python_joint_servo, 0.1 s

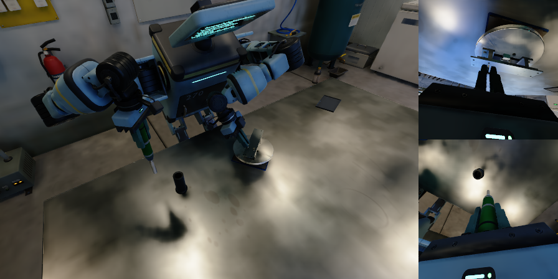R joints 145 71 -81 114 110 -114 2, 409 -369 282, 0 0 -100, 73 -69 0, 29. L joints 140 -3 -108 107 -100 96 -37, 452 -7 106, 47 34 -81, -57 82 1, 8. Torso joints 325. Base. Camera 894 -411 674, -65 35 -68, 52 85 -5
right.servo_j([2.529, 1.232, -1.409, 1.986, 1.926, -1.993, 0.031])
right.gripper.move(0.029)
left.servo_j([2.446, -0.050, -1.888, 1.866, -1.741, 1.667, -0.654])
left.gripper.move(0.008)
torso.move(0.325)
base.move(0.000, 0.000, 0.000)

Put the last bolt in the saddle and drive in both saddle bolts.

right.servo_j([2.531, 1.231, -1.408, 1.985, 1.928, -1.995, 0.032])
right.gripper.move(0.000)
left.servo_j([2.440, -0.059, -1.899, 1.865, -1.750, 1.669, -0.646])
left.gripper.move(0.000)
